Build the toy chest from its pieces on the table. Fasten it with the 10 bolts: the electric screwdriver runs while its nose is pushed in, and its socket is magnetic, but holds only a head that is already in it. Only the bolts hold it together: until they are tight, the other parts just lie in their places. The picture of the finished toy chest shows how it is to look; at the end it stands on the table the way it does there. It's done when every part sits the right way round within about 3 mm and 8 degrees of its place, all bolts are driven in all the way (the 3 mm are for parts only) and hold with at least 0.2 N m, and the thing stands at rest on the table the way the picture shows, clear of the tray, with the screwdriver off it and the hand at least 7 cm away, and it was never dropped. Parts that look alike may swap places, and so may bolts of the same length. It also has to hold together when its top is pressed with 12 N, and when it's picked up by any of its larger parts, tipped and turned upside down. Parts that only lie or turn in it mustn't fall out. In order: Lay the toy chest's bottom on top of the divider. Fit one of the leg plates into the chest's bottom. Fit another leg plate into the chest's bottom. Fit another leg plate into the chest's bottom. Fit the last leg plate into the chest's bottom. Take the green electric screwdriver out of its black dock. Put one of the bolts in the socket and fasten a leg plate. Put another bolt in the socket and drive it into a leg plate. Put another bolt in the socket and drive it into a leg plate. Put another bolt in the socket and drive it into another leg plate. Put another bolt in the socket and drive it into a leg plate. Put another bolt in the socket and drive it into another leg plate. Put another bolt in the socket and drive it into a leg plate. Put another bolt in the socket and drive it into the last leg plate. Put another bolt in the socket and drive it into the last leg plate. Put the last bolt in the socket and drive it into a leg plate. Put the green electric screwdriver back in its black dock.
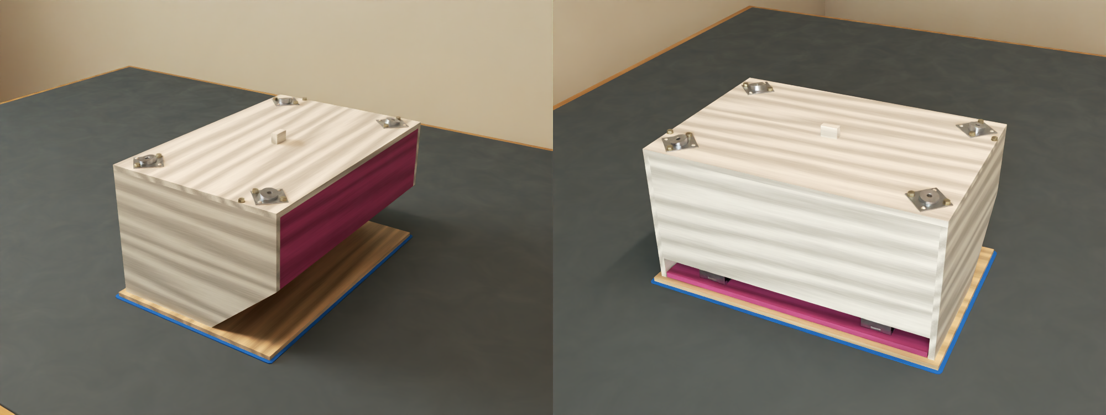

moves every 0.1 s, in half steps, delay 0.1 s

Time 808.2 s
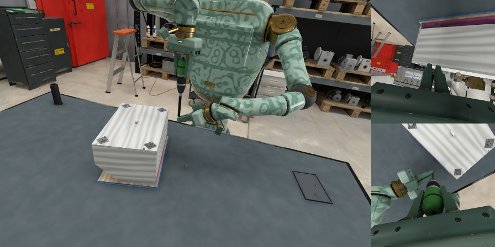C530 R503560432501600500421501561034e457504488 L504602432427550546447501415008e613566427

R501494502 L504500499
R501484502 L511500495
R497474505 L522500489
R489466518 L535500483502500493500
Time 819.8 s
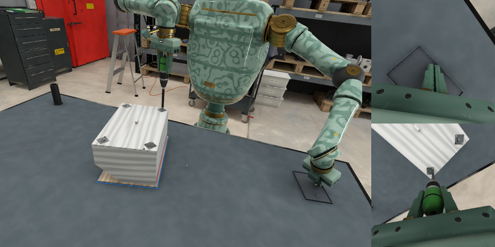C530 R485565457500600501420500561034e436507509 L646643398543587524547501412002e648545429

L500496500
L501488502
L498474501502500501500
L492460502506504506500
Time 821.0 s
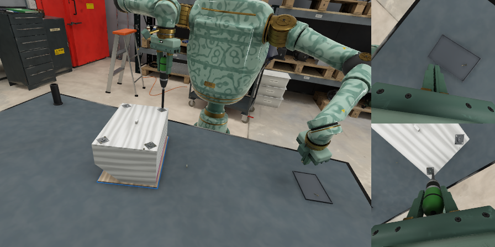C530 R485565457500600501420500561034e436507509 L620619404522590536521532408002e652535429

L394470524516520531500
L394476522514520531500
R501506502 L392478523514520531500
L393480520512520532500e462510478
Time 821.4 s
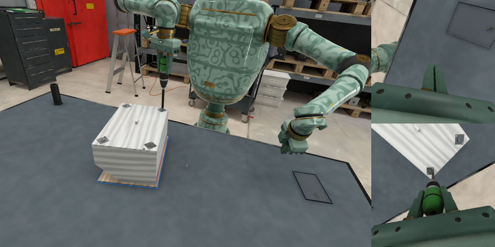C530 R485565457500600501420500561034e436507509 L598613409509589544498545411002e645538425

L394482522511520534500
L395484526511520534500
L395484526508518533500
R500508500 L395486526506518534500
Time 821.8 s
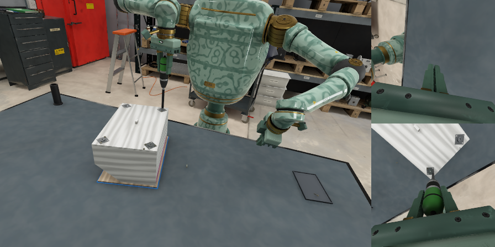C530 R485566457500600501421500561034e436507509 L573608414493585552471548417002e637541421

L392486525505518536500
L392488525505518536500
L394490524503516537500
L394490522502516535500
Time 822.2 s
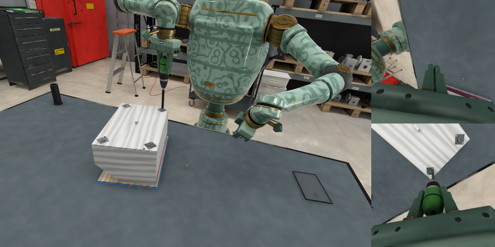C530 R485566457500600501420500561034e436507509 L553606419481581556451542424002e626548419

L394490522500516535500
L392490523498514536500
R501508502 L392492525497514539500
L394492524497514539500
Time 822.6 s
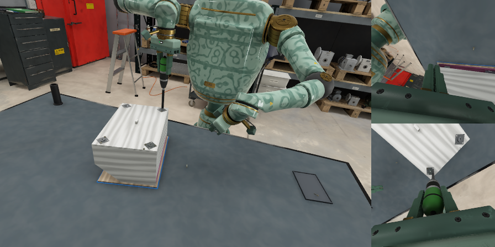C530 R485566457500600501420500561034e436508509 L528604424466572560431524432002e612555419

L399494525497512537500
L406494522495510533500
L427496520496508526500
L454498514495504518500
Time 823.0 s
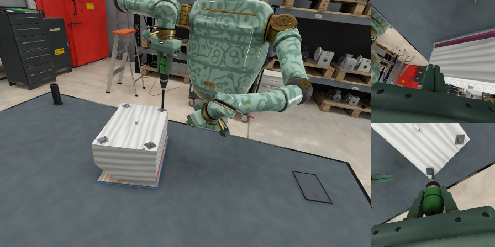C530 R485566457500600501420500560035e436508509 L510602429456565562422507438002e600561422

L478500509497502511500
L491500505
L494500502
L496500501
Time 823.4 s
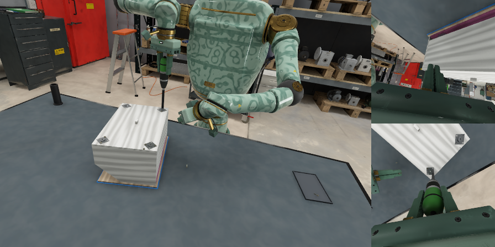C530 R485566457500600501420500561035e436508509 L505602431453563562421500439002e598562423

hold
hold
L500500500
hold
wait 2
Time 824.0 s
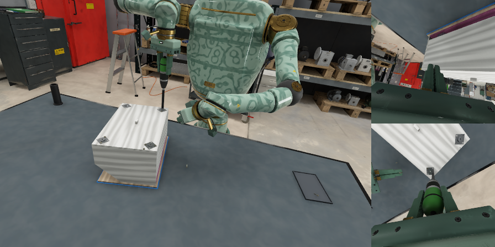C530 R485566457500600501420500561035e435508509 L505602431453563562421501439002e598562423

R500504500
R500498500
R501490502
R501482502
R501470502
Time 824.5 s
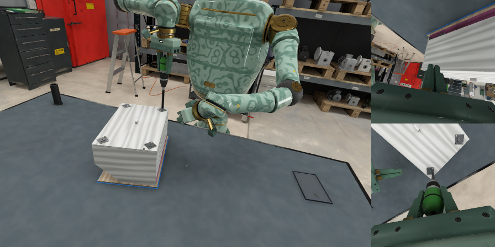C530 R485565457501600501421500561035e435507509 L505602431453563562421501439002e598562423

R501452502 L501498502
R501452502
R500462500
R500476500
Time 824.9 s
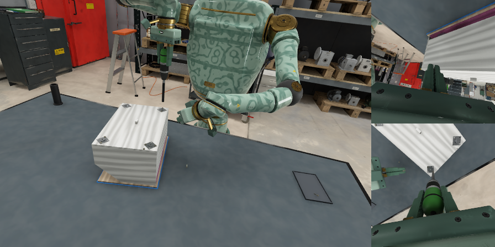C530 R485556457501600501421500561035e436501510 L505602431453563562421501439002e598562423

hold
hold
hold
hold
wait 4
